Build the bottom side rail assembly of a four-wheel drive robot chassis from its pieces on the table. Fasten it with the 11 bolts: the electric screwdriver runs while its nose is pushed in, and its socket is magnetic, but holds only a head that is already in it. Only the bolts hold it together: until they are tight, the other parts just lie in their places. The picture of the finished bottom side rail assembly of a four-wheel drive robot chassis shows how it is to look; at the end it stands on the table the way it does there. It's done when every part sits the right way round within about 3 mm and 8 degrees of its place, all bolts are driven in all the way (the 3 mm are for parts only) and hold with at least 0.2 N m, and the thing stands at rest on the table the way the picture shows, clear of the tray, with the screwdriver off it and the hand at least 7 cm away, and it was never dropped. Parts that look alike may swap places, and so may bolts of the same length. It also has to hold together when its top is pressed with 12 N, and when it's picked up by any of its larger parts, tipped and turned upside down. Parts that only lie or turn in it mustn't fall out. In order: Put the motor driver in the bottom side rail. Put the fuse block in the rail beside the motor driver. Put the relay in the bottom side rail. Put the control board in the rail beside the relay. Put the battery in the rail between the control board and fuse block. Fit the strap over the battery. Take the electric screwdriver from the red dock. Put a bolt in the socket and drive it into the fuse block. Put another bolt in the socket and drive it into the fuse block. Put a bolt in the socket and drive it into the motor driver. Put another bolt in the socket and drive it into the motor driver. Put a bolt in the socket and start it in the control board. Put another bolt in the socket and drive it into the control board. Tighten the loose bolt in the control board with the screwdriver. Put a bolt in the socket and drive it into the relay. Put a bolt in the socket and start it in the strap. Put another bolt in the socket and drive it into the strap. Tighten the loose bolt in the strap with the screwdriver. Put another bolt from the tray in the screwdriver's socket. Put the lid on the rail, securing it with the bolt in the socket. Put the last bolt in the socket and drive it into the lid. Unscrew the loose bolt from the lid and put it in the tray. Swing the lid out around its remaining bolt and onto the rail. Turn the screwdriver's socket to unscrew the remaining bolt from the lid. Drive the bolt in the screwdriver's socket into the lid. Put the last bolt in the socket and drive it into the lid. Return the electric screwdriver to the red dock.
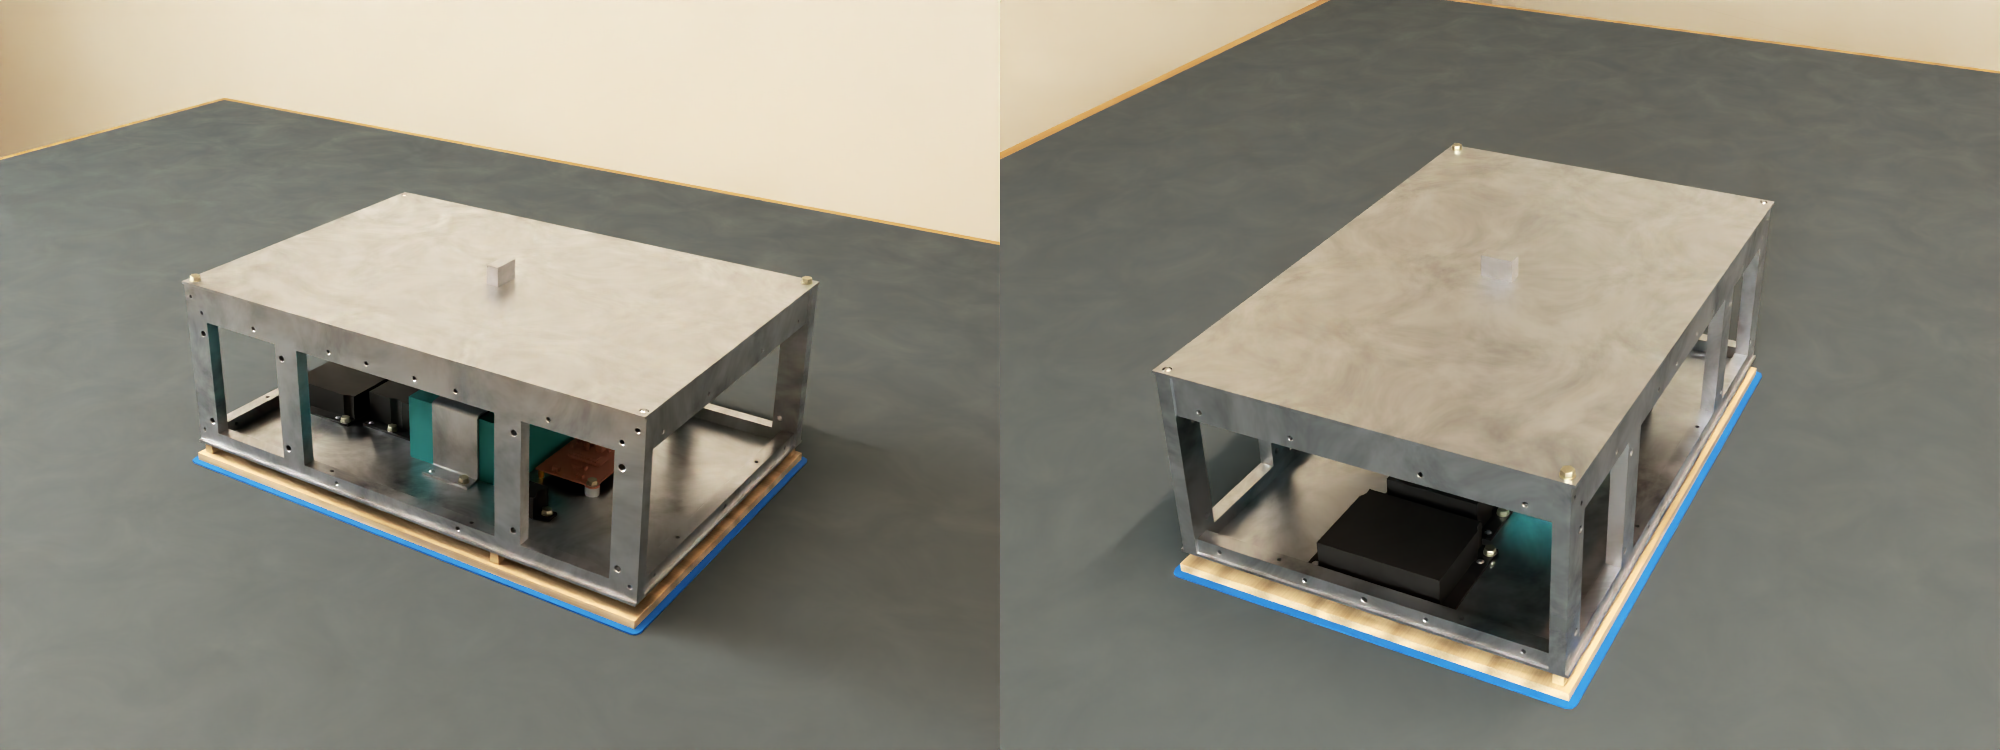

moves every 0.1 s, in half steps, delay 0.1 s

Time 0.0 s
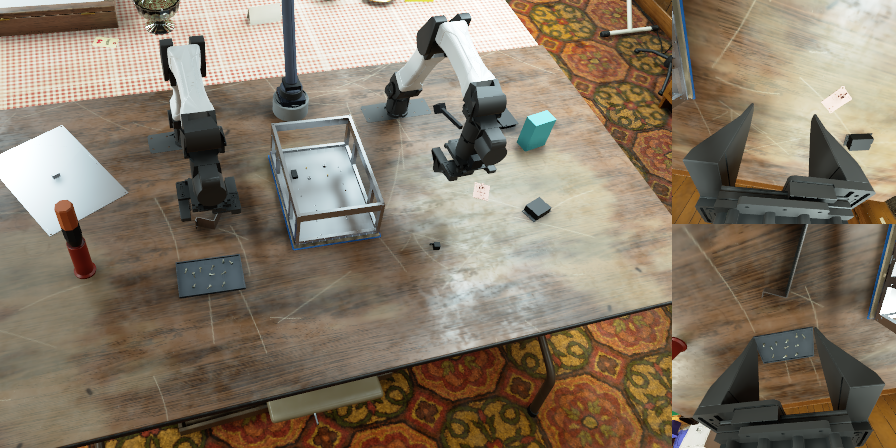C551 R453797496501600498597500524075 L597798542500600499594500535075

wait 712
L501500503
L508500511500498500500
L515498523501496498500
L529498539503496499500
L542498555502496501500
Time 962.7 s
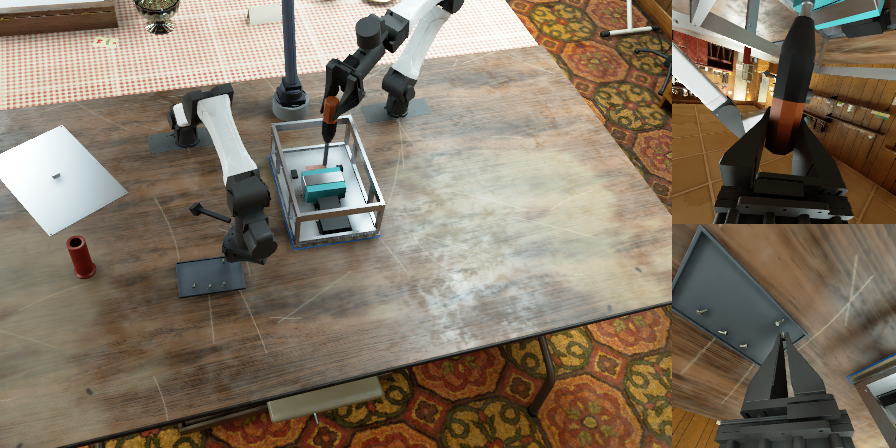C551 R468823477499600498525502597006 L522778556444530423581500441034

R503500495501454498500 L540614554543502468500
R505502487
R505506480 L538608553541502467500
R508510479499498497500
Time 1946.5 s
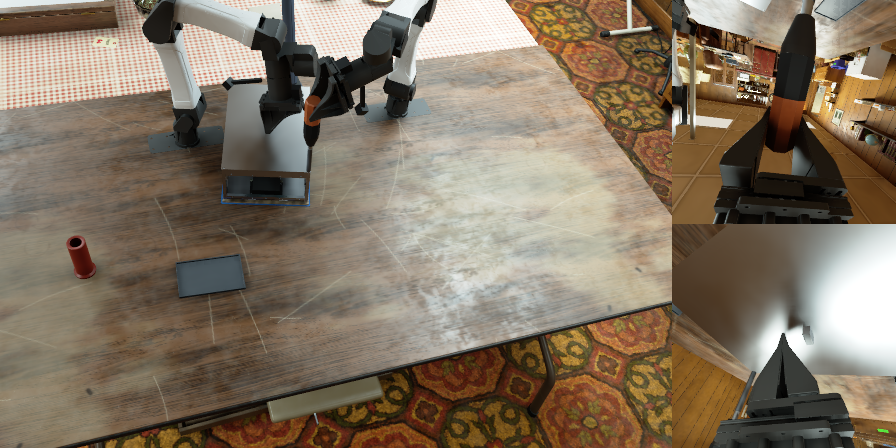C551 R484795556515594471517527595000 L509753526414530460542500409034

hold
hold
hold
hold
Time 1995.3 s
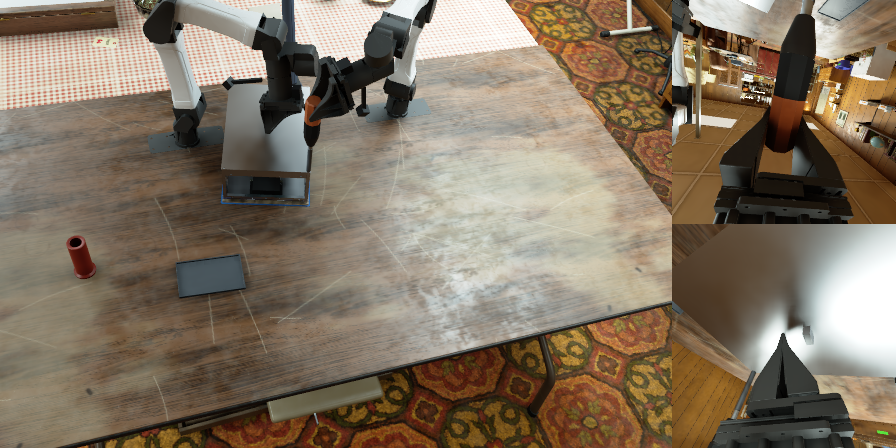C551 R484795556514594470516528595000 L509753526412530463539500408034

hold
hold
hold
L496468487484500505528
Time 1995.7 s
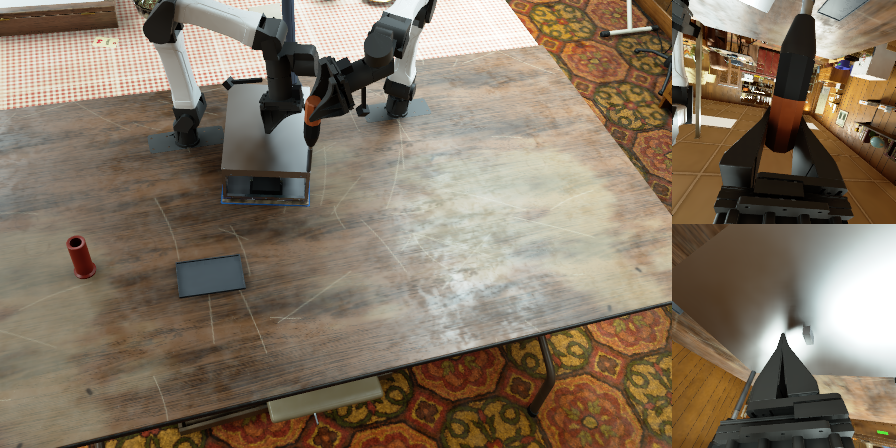C551 R484795556514594470516528595000 L509753526412530463539500408034

hold
hold
L496478489
hold
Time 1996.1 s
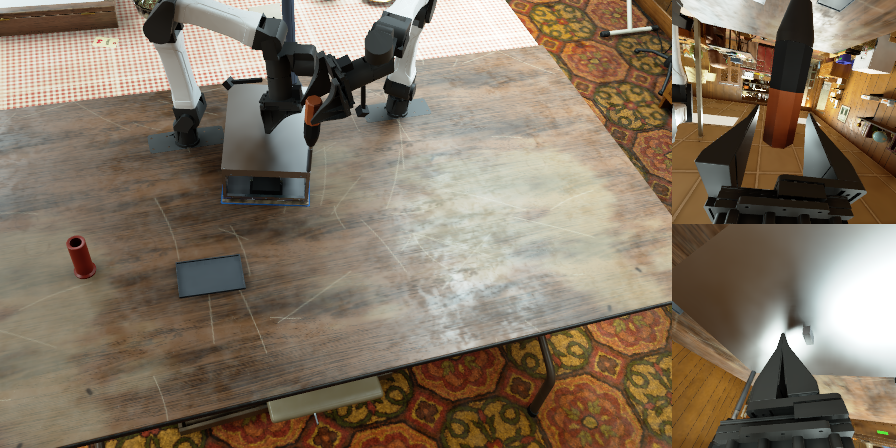C551 R484795556514594470516528595000 L509750525412528462539497408062

hold
hold
hold
hold
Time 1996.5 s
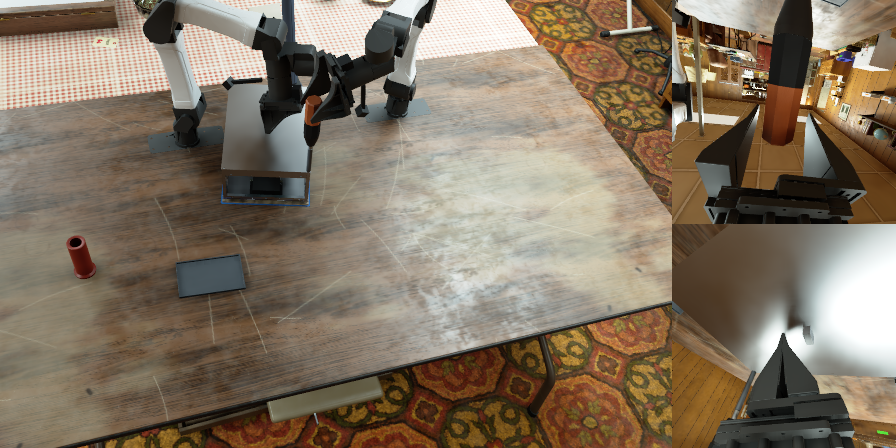C551 R484795556514594470516528595000 L509750525412527461539496408062

hold
hold
hold
hold
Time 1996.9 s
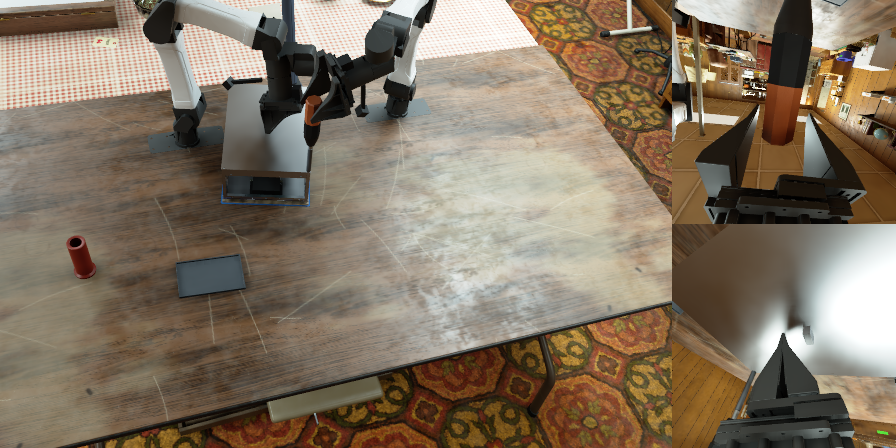C551 R484795556514594470516528595000 L509750525412527461539496408062

hold
hold
hold
hold
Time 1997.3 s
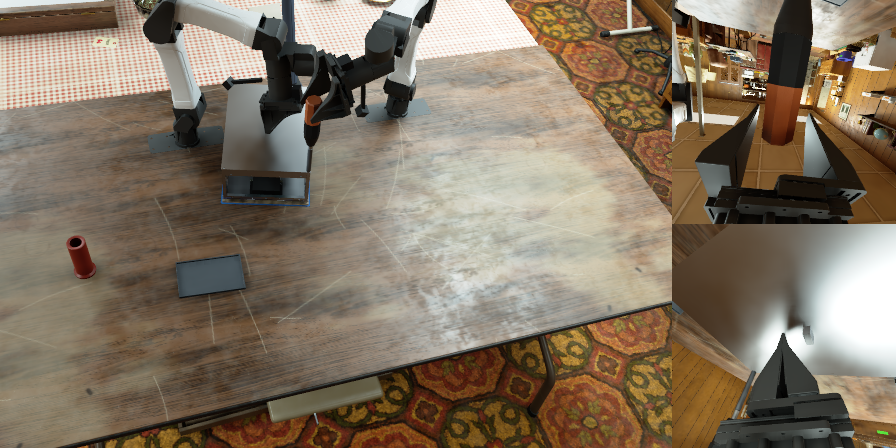C551 R484795556514594470516528595000 L509750525412527461539496408062

hold
hold
hold
hold
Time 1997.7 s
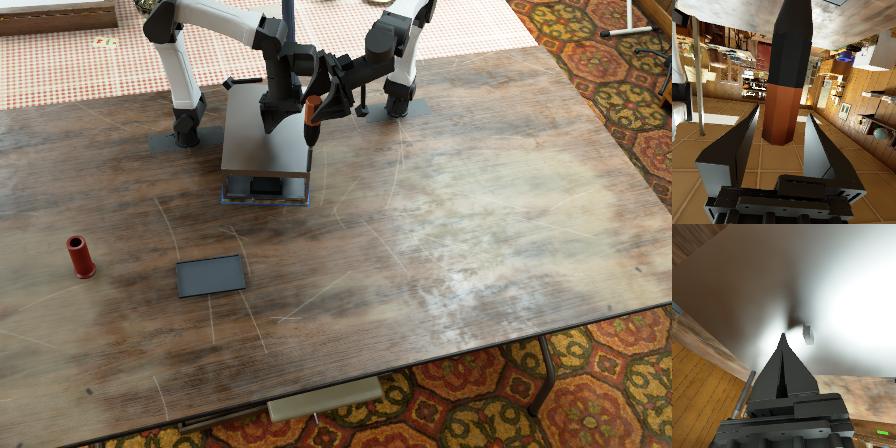C551 R484795556514594470516528595000 L509750525412527461539496408062

hold
hold
hold
hold
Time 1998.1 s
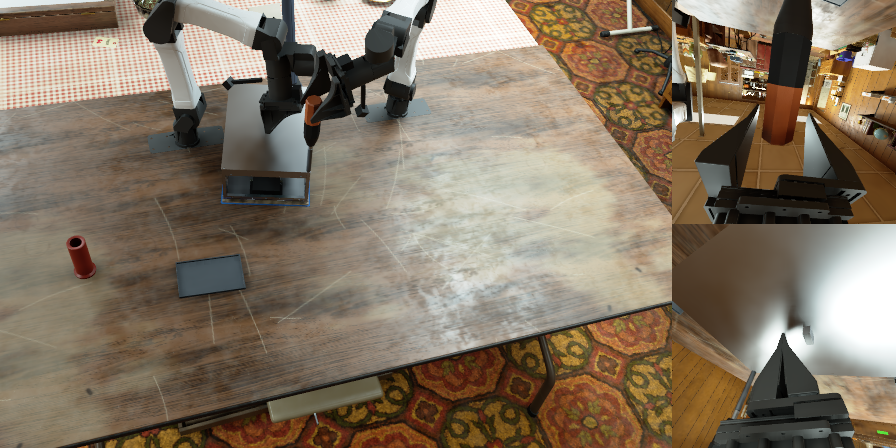C551 R484795556514594470516528595000 L509750525412527461539496408062

hold
hold
hold
hold
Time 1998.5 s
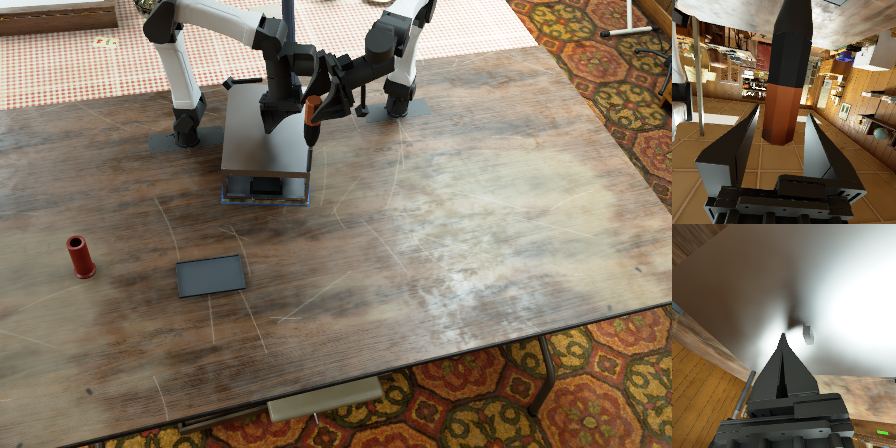C551 R484795556514594470516528595000 L509750525412527461539496408062

hold
hold
hold
hold
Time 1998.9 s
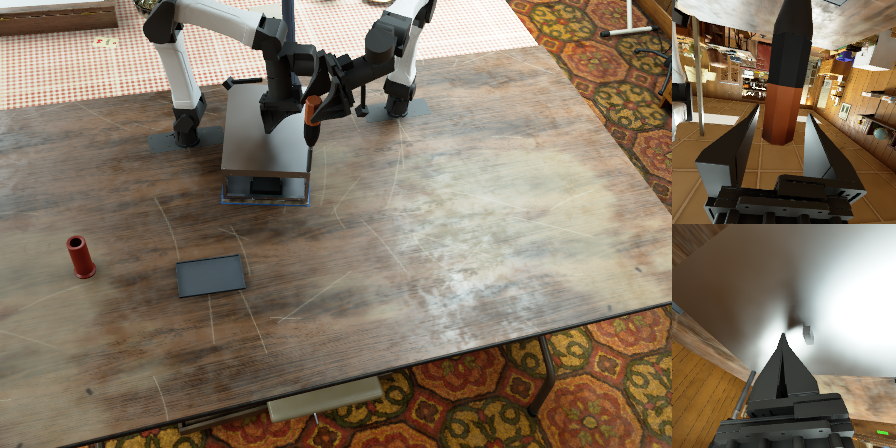C551 R484795556514594470516528595000 L509750525412527461539496408062

hold
hold
hold
hold
